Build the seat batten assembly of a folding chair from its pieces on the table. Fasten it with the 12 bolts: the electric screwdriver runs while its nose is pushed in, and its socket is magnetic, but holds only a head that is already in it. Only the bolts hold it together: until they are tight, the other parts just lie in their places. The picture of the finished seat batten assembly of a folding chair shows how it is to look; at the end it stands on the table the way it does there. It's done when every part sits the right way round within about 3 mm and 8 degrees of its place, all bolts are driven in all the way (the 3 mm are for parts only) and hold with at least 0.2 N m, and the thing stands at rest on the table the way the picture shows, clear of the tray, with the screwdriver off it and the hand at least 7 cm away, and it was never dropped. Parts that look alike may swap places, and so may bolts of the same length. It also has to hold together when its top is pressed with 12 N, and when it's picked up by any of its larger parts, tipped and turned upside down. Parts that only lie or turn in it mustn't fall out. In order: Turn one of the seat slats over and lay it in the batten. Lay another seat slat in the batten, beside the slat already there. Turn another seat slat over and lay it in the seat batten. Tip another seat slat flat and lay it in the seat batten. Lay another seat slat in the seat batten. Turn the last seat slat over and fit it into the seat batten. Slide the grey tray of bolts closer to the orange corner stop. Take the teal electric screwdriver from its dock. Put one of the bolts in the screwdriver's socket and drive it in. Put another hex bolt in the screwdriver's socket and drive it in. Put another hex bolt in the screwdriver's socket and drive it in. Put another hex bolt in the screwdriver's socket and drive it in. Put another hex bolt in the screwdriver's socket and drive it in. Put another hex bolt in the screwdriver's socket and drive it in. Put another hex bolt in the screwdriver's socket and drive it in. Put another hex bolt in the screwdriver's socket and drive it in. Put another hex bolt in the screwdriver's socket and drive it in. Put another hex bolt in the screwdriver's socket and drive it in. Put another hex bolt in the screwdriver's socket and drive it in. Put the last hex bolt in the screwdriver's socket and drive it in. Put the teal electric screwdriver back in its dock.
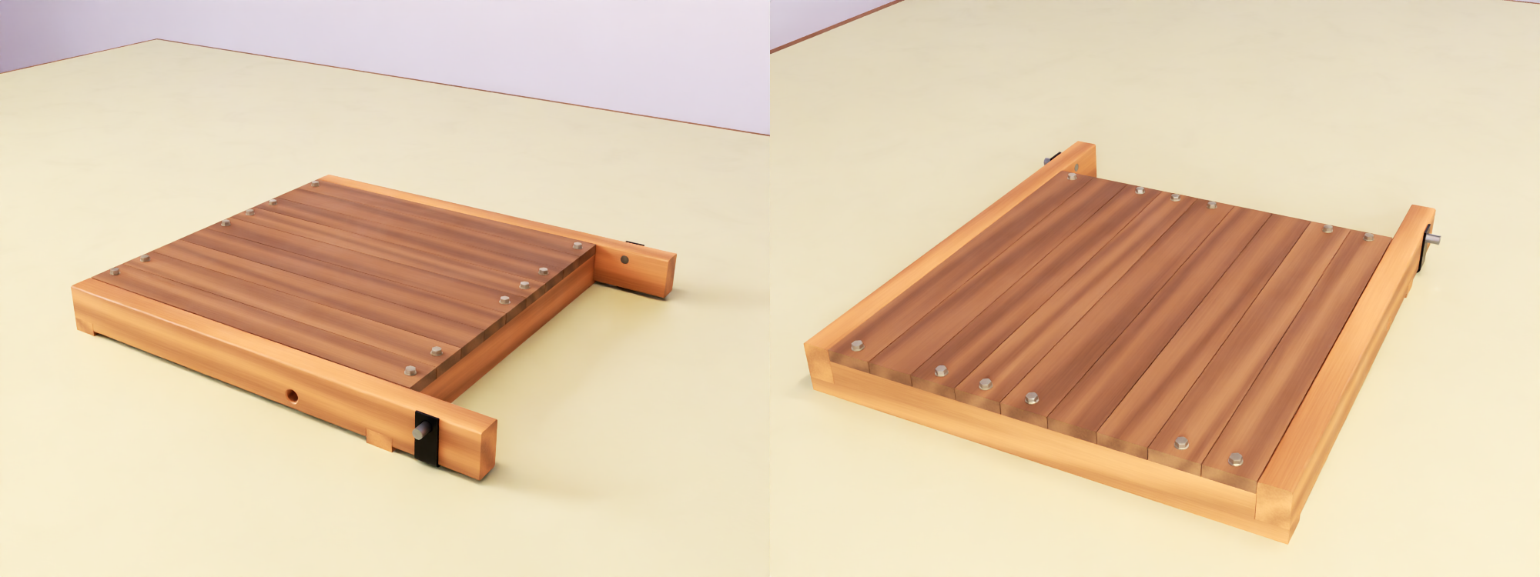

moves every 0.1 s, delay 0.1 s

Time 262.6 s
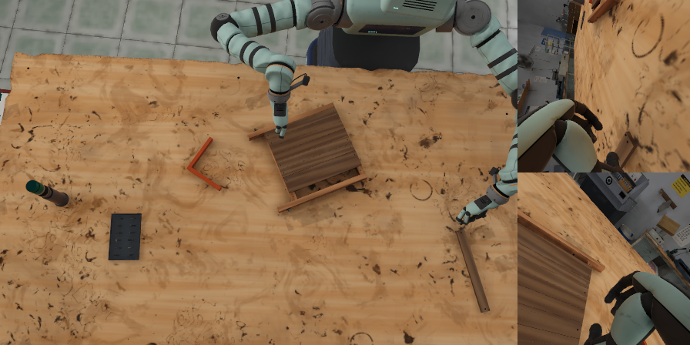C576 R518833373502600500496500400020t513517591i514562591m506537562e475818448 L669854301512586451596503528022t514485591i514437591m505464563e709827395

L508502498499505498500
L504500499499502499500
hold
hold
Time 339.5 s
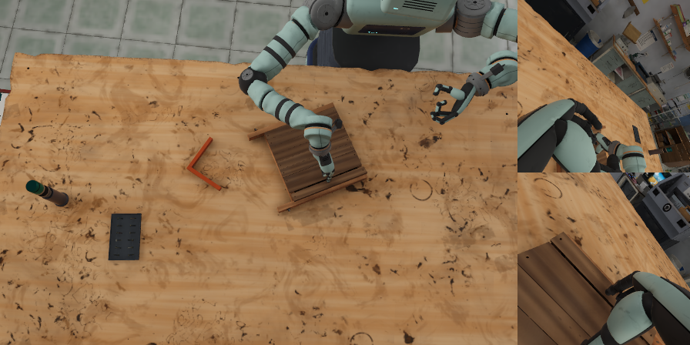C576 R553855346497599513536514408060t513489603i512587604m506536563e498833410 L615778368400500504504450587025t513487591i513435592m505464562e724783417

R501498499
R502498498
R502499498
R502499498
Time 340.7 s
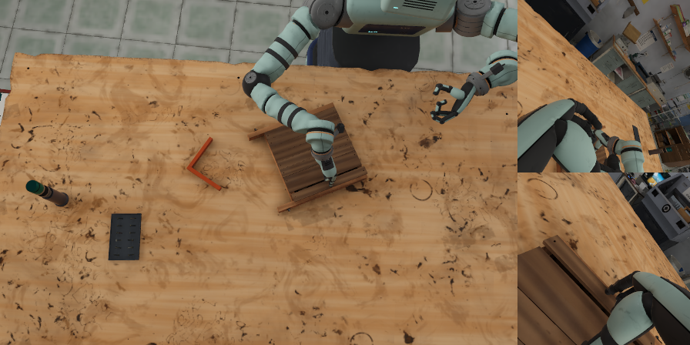C576 R555855342497599513536513408061t513489603i513590603m506536563e501833407 L615778368400500504504450587025t513487591i513435592m505464562e724783417

R502500498i500504498
R501500498
R501500498
R501501498
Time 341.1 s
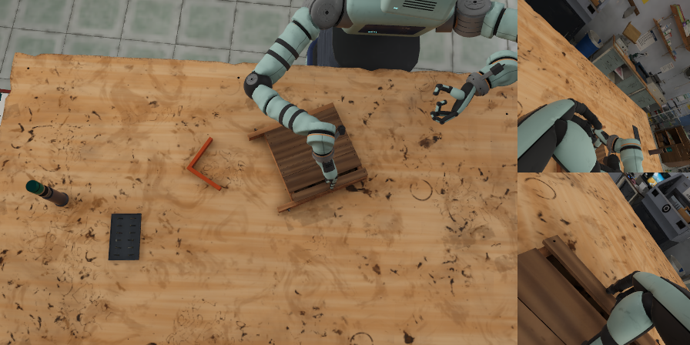C576 R555855340497599513536513408061t513489603i513589604m506536563e502833407 L615778369400500504504450587025t513487591i513435592m505464562e724783417

R501501498
R501499499
R500496500i501502499
R504491500499499499500t500504501i500496501
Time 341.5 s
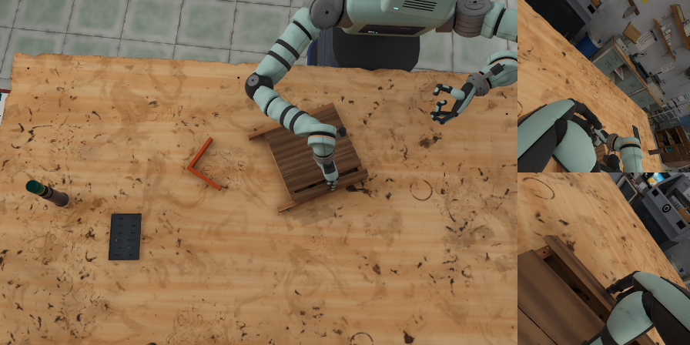C576 R556854339497599513536513408062t513489603i513591603m506536563e502833406 L615778368400500504504450587025t513487591i513435592m505464562e724783417

R513484499496499496500t500509500i500490500
R520480498494499494500t500511496i500487494
R522482497494498494500t500513490i500488490e512505493
R517487497495498495500t500512488i500489488
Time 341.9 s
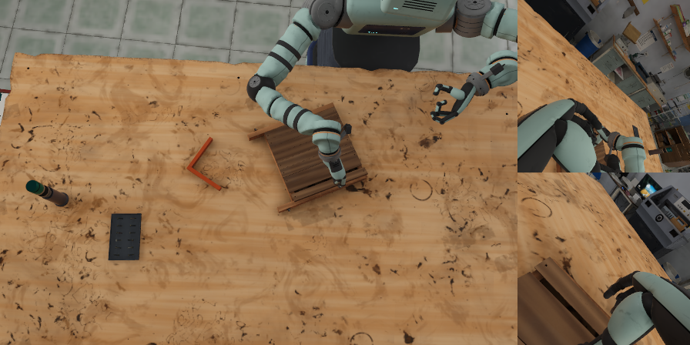C576 R563848338504600506539504408040t513502600i513574599m506536563e505833403 L615778369400500504504450587025t513487591i513435592m505464562e724782417

R508494499t500512490i500490492
Rt500504498i500501500
R500498501t499503500i500498500m500500499
Rt500510497i501489496m500500497
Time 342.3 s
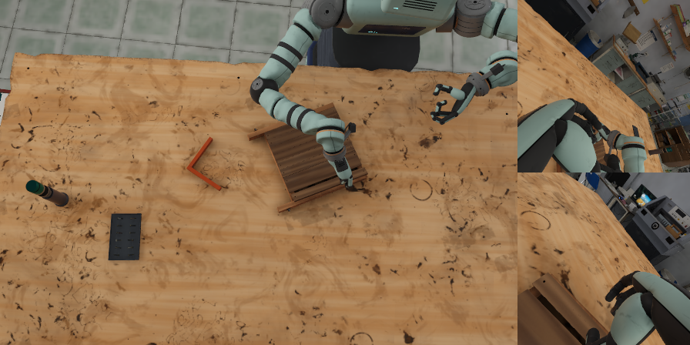C576 R566846337506600504539501408027t513512593i513567593m506537562e506833403 L615778368400500504504450587025t513487591i513435592m505464562e724782417

Rt501515495i502484493
Ri502488495m500500497
Rt500496501i499505502m499500500
Rt500492502m500500503
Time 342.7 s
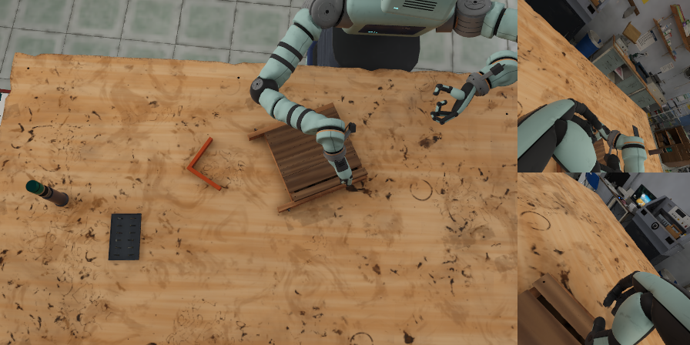C576 R566846337506600504539501408009t514524589i515555589m505537559e506833403 L615778368400500504504450587025t513487591i513435592m505464562e724782417

Rm500500503
hold
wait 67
Lt500501500i500499500
L499500501499501499500t500506502i500493503
